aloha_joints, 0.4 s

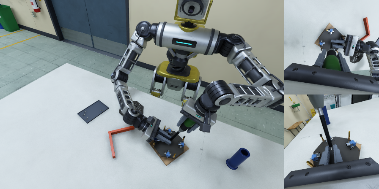R joints 34 21 -48 79 -81 53 -71, 465 46 36, 5 93 -38, 100 -5 0, 13. L joints 75 34 -67 95 -93 92 49, 467 90 167, 0 -27 -96, -17 -95 27, 36. Torso joints 360. Base. Camera 856 24 658, -70 -21 -68, -32 95 4
[1.309, 0.586, -1.164, 1.664, -1.625, 1.607, 0.857, 0.33, 0.598, 0.363, -0.834, 1.384, -1.409, 0.927, -1.242, 0.12, 0.360, 0.000, 0.000, 0.000]

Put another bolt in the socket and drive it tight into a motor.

[1.353, 0.568, -1.163, 1.665, -1.613, 1.656, 0.886, 0.24, 0.597, 0.364, -0.837, 1.381, -1.413, 0.928, -1.241, 0.12, 0.360, 0.000, 0.000, 0.000]
